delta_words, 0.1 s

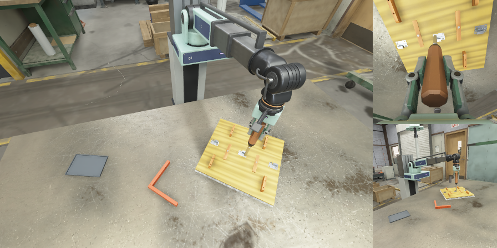R 246 485 356, 1 100 -2, -81 2 58, 28. Base. Camera 670, -1 77 64, 100 1 0

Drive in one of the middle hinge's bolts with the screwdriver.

R right 3 near 1 tipaway 0 close 18
